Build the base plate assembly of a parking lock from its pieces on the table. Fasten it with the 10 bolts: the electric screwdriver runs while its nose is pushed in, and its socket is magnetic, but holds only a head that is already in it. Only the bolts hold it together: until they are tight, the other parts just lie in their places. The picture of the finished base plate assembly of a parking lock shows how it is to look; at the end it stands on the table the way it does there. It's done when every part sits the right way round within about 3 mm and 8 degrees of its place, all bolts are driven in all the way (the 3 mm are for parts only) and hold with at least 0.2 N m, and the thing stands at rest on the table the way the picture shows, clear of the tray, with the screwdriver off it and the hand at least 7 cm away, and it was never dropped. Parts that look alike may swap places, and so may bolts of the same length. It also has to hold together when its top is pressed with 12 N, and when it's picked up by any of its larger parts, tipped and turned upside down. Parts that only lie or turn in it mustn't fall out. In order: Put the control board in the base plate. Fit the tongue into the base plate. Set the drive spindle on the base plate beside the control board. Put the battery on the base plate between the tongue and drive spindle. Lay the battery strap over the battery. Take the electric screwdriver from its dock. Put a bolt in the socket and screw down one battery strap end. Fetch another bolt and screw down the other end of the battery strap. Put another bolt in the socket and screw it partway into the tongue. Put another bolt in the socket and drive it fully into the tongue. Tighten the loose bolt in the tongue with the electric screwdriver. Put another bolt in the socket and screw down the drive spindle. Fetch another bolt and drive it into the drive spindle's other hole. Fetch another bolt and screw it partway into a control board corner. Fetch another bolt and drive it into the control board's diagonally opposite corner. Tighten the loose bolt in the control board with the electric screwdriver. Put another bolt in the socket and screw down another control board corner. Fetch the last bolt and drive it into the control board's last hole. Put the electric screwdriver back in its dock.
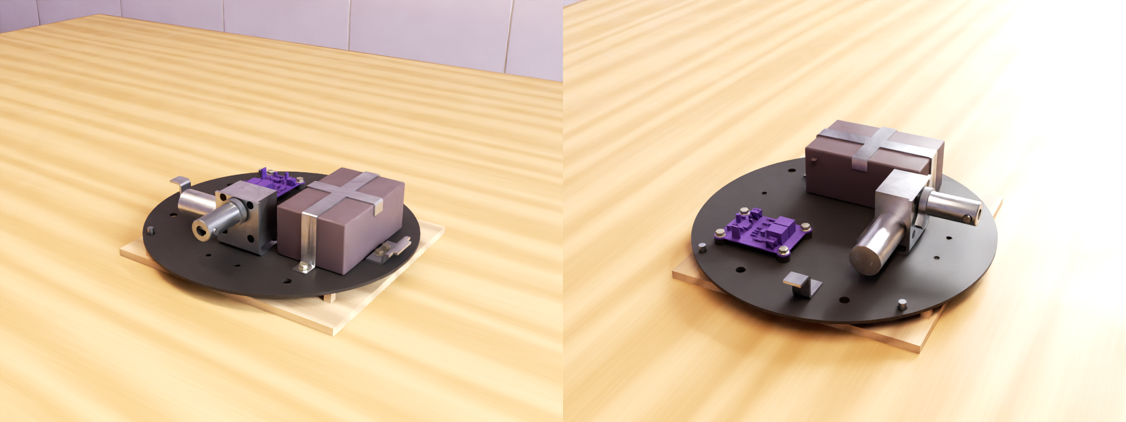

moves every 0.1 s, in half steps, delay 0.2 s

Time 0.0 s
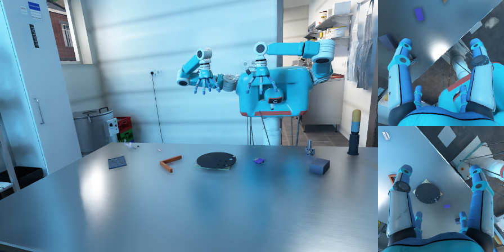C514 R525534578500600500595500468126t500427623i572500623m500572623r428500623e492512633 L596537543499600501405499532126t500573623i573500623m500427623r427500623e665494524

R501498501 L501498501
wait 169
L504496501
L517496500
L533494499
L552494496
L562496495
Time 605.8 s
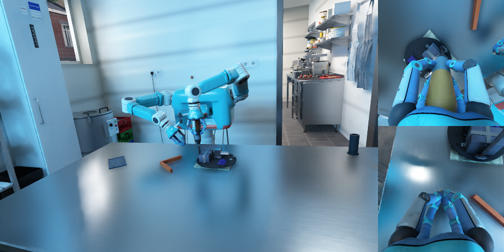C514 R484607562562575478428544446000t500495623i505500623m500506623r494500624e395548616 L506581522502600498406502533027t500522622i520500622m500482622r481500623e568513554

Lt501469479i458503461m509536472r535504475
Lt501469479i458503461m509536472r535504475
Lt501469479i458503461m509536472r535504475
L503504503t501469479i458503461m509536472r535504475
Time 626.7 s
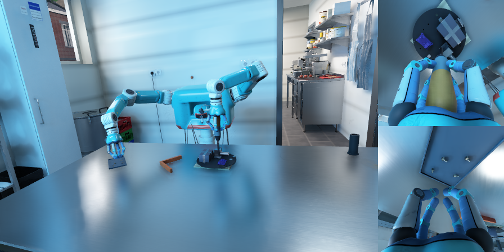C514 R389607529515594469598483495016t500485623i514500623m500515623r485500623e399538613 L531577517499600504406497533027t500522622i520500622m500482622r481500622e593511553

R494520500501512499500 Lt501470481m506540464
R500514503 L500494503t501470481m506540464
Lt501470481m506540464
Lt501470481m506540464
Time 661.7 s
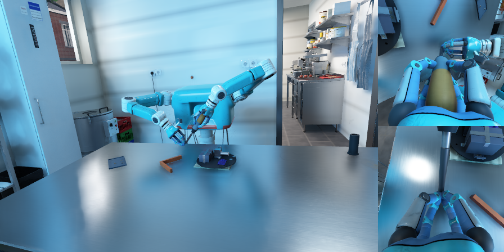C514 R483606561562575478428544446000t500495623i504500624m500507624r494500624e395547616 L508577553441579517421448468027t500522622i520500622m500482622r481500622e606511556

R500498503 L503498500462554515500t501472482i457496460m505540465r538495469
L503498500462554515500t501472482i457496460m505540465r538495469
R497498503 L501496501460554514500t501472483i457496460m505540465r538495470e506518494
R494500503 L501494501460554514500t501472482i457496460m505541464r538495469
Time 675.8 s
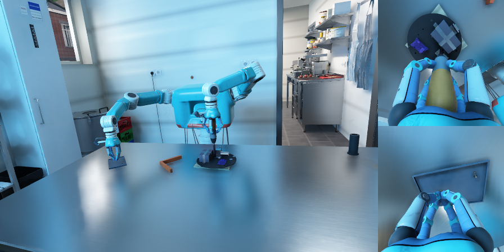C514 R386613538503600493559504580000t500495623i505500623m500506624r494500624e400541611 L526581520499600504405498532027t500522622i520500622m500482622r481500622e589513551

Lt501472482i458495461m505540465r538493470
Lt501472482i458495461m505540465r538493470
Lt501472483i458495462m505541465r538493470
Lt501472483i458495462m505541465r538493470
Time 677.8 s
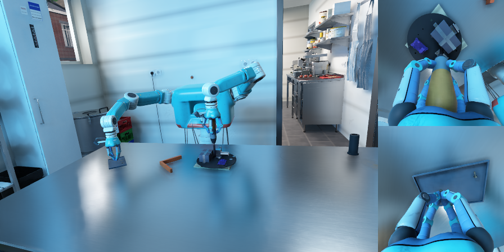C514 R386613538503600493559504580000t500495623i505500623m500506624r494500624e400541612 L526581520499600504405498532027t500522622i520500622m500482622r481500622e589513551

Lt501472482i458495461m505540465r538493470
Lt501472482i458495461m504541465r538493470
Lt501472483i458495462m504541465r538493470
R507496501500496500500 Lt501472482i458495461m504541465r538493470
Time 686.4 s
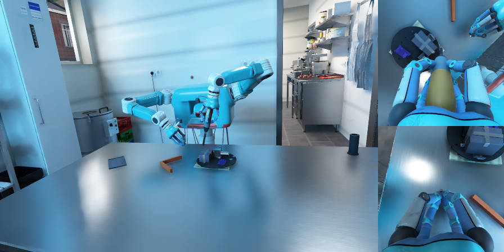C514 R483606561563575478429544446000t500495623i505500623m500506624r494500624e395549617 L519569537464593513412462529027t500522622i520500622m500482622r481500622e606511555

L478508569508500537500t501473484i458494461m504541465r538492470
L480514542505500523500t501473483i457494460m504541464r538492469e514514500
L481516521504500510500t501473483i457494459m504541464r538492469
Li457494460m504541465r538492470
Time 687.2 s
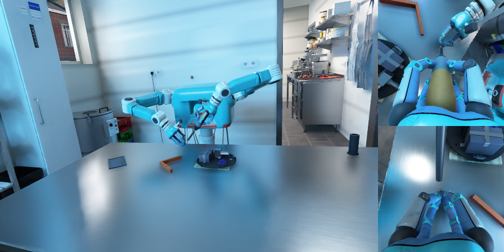C514 R483606561563575478429544446000t500495623i505500623m500506624r494500624e395549617 L512574552440578519426437525027t500522622i519500622m500482622r481500622e614517555

Li457494460m504541465r538492470
Lt501473483i458494460m504541464r538492469
Lt501473483i458494460m504541464r538492469
Lt501473483i457494460m504541464r538492469
Lt501473484i457494460m504541465r538492470
Lt501473483i457494460m504541465r538492469
Lt501473483i458494460m504541464r538492469
Lt501474483i458494460m504541464r538492469
Lt501474483i457494460m504541464r538492469
Lt501474484i457494460m504541465r538492470
Lt501474484i458494460m504541465r538492470
Lt501474484i458494461m504541465r538492470
Li457494460m504541464r538492469
Lt501474484i457494460m504541465r538492470
Lt501474484i457494460m504541465r538492470
Lt501474484i458494461m504541465r538492470
Li458494460m504541464r538492469
Lt501474484i457494460m504541465r538492470
Lt501474484i457494460m504541465r538492470
L499496501t501474484i457493460m504541465r538492470
L493500501i458493460m504541464r538492469
L487504501i458493460m504541464r538492469
L486506500t501474484i457493460m504541465r538492470
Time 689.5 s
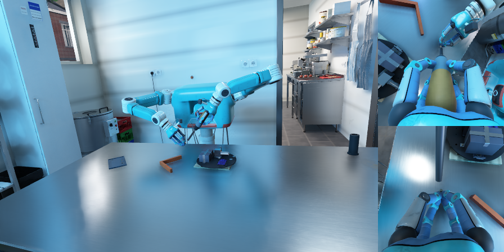C514 R483606561563575478429544446000t500495623i505500623m500506624r494500624e395549617 L512574552440578519426437525027t500522622i519500622m500482622r481500622e613517555

L487506501t501474484i457493460m504541465r538492470
L491504503t501474484i457493460m504541465r538492470
L497502503t501474484i458493460m504541464r538492469
L499500504t501474484i458493460m504541464r538492469
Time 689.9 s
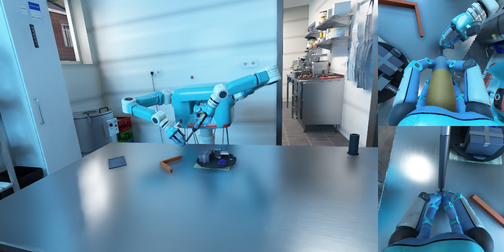C514 R483606561563575478429544446000t500495623i505500623m500506624r494500624e395549617 L509576552440578519426437525027t500522622i519500622m500482622r481500622e610518554

L499500504500498500500t501474484i457493460m504541465r538492470
L497498503504492499500t501474484i457493460m504541465r538492470
L499498504510484496500t501474484i457493460m504541465r538492470
R501494501 L500498503521470493500t501474484i458493460m504541465r538492470
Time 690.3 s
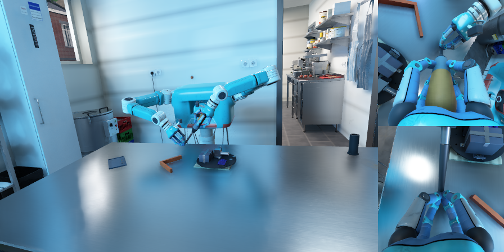C514 R483607561563575478429544446000t500495623i505500623m500506624r494500624e395549617 L508577552440578519426437524027t500522622i519500622m500482622r481500622e610518553

L500496503531456489500t501474484i458493460m504541464r538492469
L500496503535450488500t501474484i458493460m504541464r538492469
L499496504535448488500t501474484i457493460m504541465r538492470
L499496504535448488500t501474484i458493461m504540465r538492470e486472508
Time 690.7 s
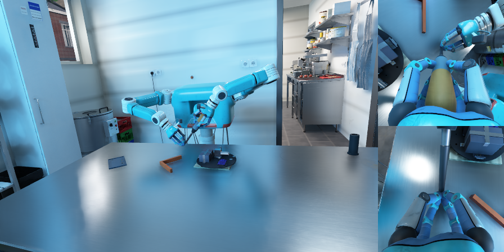C514 R483606561563575478428544446000t500495623i505500623m500506624r494500624e395549617 L508577552441578518420442486027t500522622i520500622m500482622r481500622e608515554

R501496501 L500498503537448486500t501474484i458493461m504541465r538492470
L500496503538448488500t501474484i458493461m504541465r538492470
L500496503538446488500t501474484i457493460m504541464r538492469
L499496501540444486500t501474484i458493461m504541464r538492470
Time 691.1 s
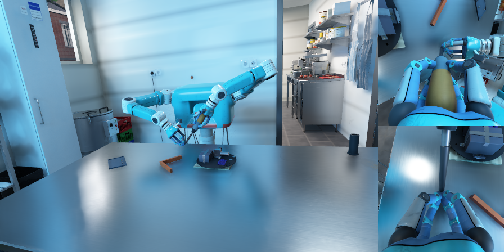C514 R483606561563575478429544446000t500495623i505500623m500506624r494500624e395549617 L508577553442579517427458446027t500522622i520500622m500482622r481500622e606509556

L497496503533454488500t501474484i458493461m504541465r538492470
L499498501504494499500t501474484i458493462m504541465r538492470
L501498501476534510500t501474484i458493461m504541464r538492469
L501498501462554515500t501474484i458493461m504541464r538491470e510518493
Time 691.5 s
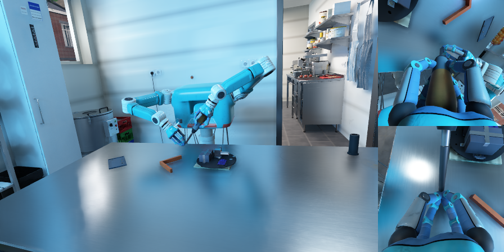C514 R483606561563575478429544446000t500495623i505500623m500506624r494500624e395549617 L508577553443580517448480417027t500522622i520500622m500482622r481500622e604506557

L501498501459556515500t501474484i458493461m504541465r538491470
L500498503459556515500t501474484i458493461m504541465r538491470
L501498501460556514500t501474484i457493460m504541465r538491470
L501498501460556514500t501474484i458493461m504541465r538491470
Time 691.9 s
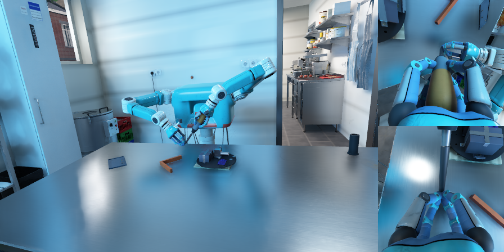C514 R483606561563575478428544446000t500495623i505500623m500506624r494500624e395549617 L508577553441579517424453456027t500522622i520500622m500482622r481500622e607511555

L499498501460556514500t501474484i458493461m504541465r538491470
R500496503 L499498501460554514500t501474484i458493461m504541465r538491470
L500498500462554515500t501474484i457493460m504541465r538491470
R497498503 L501498501462556515500t501474484i457493459m504541465r538491470
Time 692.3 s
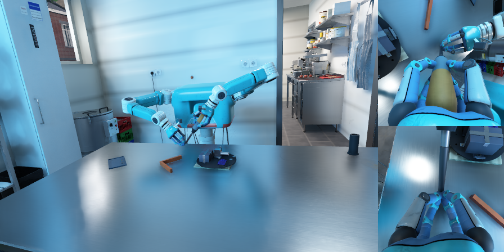C514 R483606561563575478428544446000t500495623i505500623m500506624r494500624e395549617 L508578552441578518421439506027t500522622i519500622m500482622r481500622e609516554

R496500504 L500496500460554514500t501474484i457493460m504541465r538491470
R494504506 L500494500460554514500t501474484i458493460m504541464r538491469
R494506506 L500494503462554515500t501474484i458493460m504541464r538491469e503516497
R491508506 L501496501466550514500t501474484i457493459m504541464r538491469
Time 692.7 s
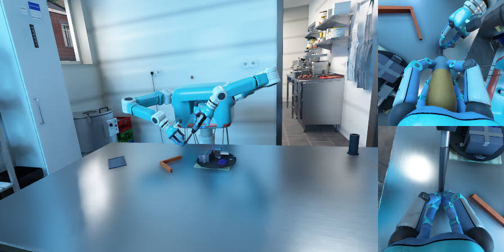C514 R482607562563575478429544446000t500495623i505500623m500506624r494500624e395549618 L508578552441578520440441554027t500522622i519500622m500482622r481500622e610522552

R489510508 L500494500472542511500t501474484i457493459m504541464r538491469
R480508511 L500494500482524507500t501474484i457493460m504541465r538491470
R474508511 Lt501474484i458493460m504541464r538491469
R473504512 Lt501474484i457493460m504541464r538491469
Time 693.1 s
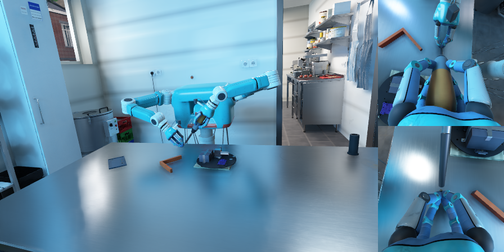C514 R479609563563575478429544446000t500495623i505500623m500506624r494500624e393551620 L508578551441578521465451580027t500522622i519500622m500482622r481500622e611525551

R476502512 Lt501474484i457493459m504541464r538491469
R486498508 Lt501474484i457493459m504541464r538491469
Lt501474484i458493460m504541464r538491469
Lt501474484i458493460m504541464r538491469
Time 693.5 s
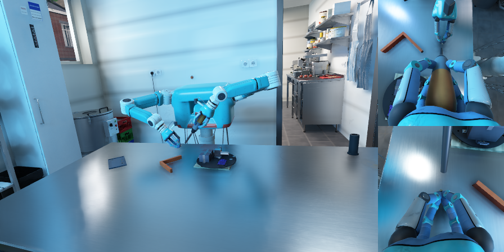C514 R475611565563575478429544446000t500495623i505500623m500506624r494500624e390551624 L508578552440578521465451580027t500522622i519500622m500482622r481500622e611525552

R501498501 Lt501474484i457493460m504541464r538491469
Lt501474484i457493459m504541464r538491469
Lt501474484i457493459m504541464r538491469
Lt501474484i458493460m504541464r538491469
Lt501474484i458493460m503541464r538491469
Lt501474484i457493460m503541464r538491469
Lt501474484i457493459m503541464r538491469
Lt501474484i457493459m503541464r538491469
Lt501474484i458493460m503541464r538491469
Lt501474484i458493460m503541464r538491469
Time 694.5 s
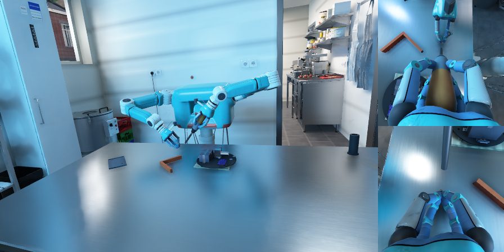C514 R475611565563575478429544446000t500495623i505500623m500506624r494500624e390551624 L508578551440578521465451580027t500522622i519500622m500482622r481500622e611525552

Lt501474484i457493460m503541464r538491469
Lt501474484i457493459m503541464r538491469
Lt501474484i457493460m503541464r538491469
Lt501474484i458493460m503541464r538491469
Lt501474484i458493460m503541464r538491469
Lt501474484i457493460m503541464r538491469
Lt501474484i457493459m503541464r538491469
Lt501474484i457493460m503541464r538491469
Lt501474484i458493460m503541464r538491469
Lt501474484i458493460m503541464r538491469
Lt501474484i457493460m503541464r538491469
Lt501474484i457493459m503541464r538491469
Lt501474484i457493460m503541464r538491469
Lt501474484i458493460m503541464r538491469
Lt501474484i458493460m503541464r538491469
Lt501474484i457493460m503541464r538491469
Lt501474484i457493459m503541464r538491469
Lt501474484i457493460m503541464r538491469
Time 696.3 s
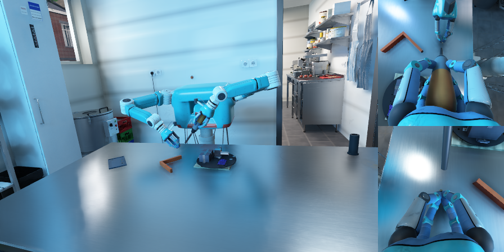C514 R475611565563575478429544446000t500495623i505500623m500506624r494500624e390551624 L508578552440578521465451580027t500522622i519500622m500482622r481500622e611525552

Lt501474484i458493460m503541464r538491469
Lt501474484i458493460m503541464r538491469
Lt501474484i457493460m503541464r538491469
Lt501474484i457493459m503541464r538491469
Lt501474484i457493460m503541464r538491469
Lt501474484i458493460m503541464r538491469
Lt501474484i458493460m503541464r538491469
Lt501474484i457493460m503541464r538491469
Lt501474484i457493460m503541464r538491469
Lt501474484i457493460m503541464r538491469
Lt501474484i457493460m503541464r538491469
Lt501474484i457493460m503541464r538491469
Lt501474484i457493460m503541464r538491469
Lt501474484i457493460m503541464r538491469
Lt501474484i457493460m503541464r538491469
Lt501474484i457493460m503541464r538491469
Lt501474484i457493460m503541464r538491469
Lt501474484i457493460m503541464r538491469
Lt501474484i457493460m503541464r538491469
Lt501474484i457493460m503541464r538491469
Lt501474484i457493460m503541464r538491469
Lt501474484i457493460m503541464r538491469
Lt501474484i457493460m503541464r538491469
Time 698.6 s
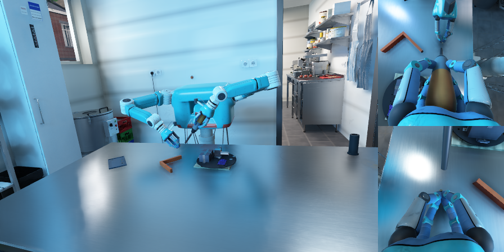C514 R475611565563575478429544446000t500495623i505500623m500506624r494500624e390551624 L508578551440578521465451580027t500522622i519500622m500482622r481500622e611525552

Lt501474484i457493460m503541464r538491469
Lt501474484i457493460m503541464r538491469
Lt501474484i457493460m503541464r538491469
Lt501474484i457493460m503541464r538491469
Lt501474484i457493460m503541464r538491469
Lt501474484i457493460m503541464r538491469
Lt501474484i457493460m503541464r538491469
Lt501474484i457493460m503541464r538491469
Lt501474484i457493460m503541464r538491469
Li457493460m503541464r538491469
Li457493460m503541464r538491469
Li457493460m503541464r538491469
Li457493460m503541464r538491469
Li457493460m503541464r538491469
Li457493460m503541464r539491469
Li457493460m503541464r539491469
Li458493460m503541464r539491469
Li458493460m503541464r539491469
Li457493460m503541464r539491469
Li457493460m503541464r539491469
Li457493460m503541464r539491469
Li458493460m503541464r539491469
Li458493460m503541464r539491469
Li457493460m503541464r539491469
Li457493460m503541464r539491469
Li457493460m503541464r539491469
Li458493460m503541464r539491469
Li458493460m503541464r539491469
Li457493460m503541464r539491469
Li457493460m503541464r539491469
Li457493460m503541464r539491469
Li458493460m503541464r539491469
R489496500500500503500 Li458493460m503541464r539491469
R470496498501500507500 Li457493460m503541464r539491469
R449496497503500511500 Li457493460m503541464r539491469
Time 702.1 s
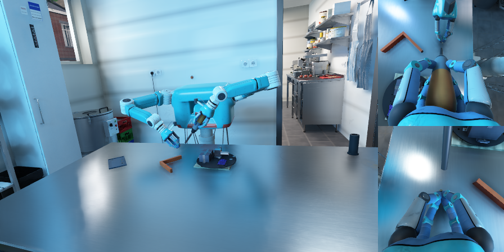C514 R474611565562575479428544446000t500495623i505500623m500506624r494500624e390551624 L508578551440578521465451580027t500522622i519500622m500482622r481500622e611525552

R432498496506500514500 Li457493460m503541464r539491469
R418498493507500518500 Li458493460m503541464r539491469
R414496492507500521500 Li458493460m503541464r539491469
R412498493507500521500 Li457493460m503541464r539491469
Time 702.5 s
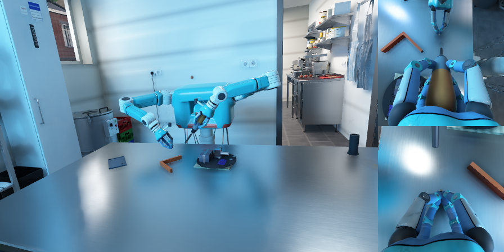C514 R459611563554582481424538447000t500495623i505500623m500506624r494500624e387548628 L508578552440578521465451580027t500522622i519500622m500482622r481500622e611525552

R408500495507500521500e493478513 Li457493460m503541464r539491469
R405500495507500521500 Li457493460m503541464r539491469
R407500493507500521500 Li458493460m503541464r539491469
R407500493507500521500 Li458493460m503541464r539491469
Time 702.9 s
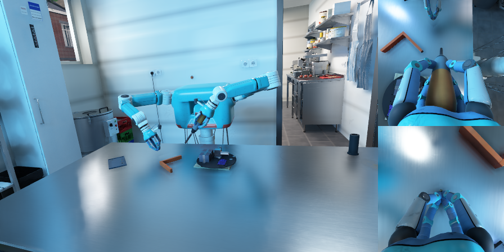C514 R436611562538591487418527449000t500495623i505500623m500506624r494500624e385544631 L508578551440578521465451580027t500522622i519500622m500482622r481500622e611525552

R407500493507500521500 Li457493460m503541464r539491469
R407500491508500523500 Li457493460m503541464r539491469
R408498489508500523500 Li457493460m503541464r539491469
R408498489507500521500e507490487 Li458493460m503541464r539491469
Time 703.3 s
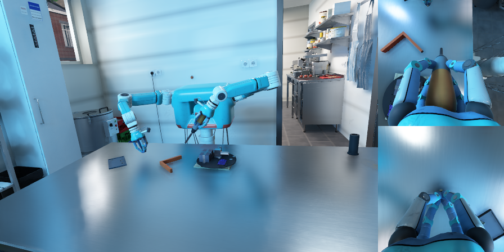C514 R415612559523597492415516450000t500495623i505500623m500506624r494500624e385542631 L508577552440578521465451580027t500522622i519500622m500482622r481500622e611525552

R407502491507500521500 Li458493460m503541464r539491469
R410502491507500521500 Li457493460m503541464r539491469
R415500491507500521500 Li457493460m503541464r539491469
R432504494505500517500 Li457493460m503541464r539491469
